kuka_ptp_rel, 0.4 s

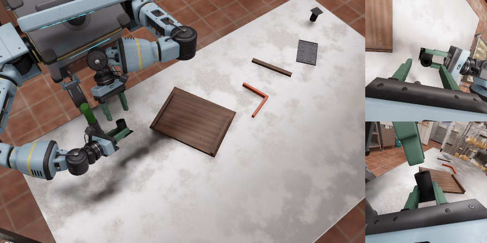R joints 109 48 -89 100 -27 51 64, 476 -61 917, -23 93 -29, 80 35 49, 33. L joints 129 8 -82 120 65 -100 -53, 435 -47 977, 57 -12 -81, 23 -92 30, 69. Torso joints 339. Base. Camera 1039 -201 1961, -39 29 -88, 59 81 1

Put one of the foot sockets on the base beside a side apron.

R: GRIP(0.4)
L: PTP_REL {A1 -0.68, A2 0.14, A3 -0.87, A4 -0.47, A5 -1.11, A6 0.78, A7 -0.41}
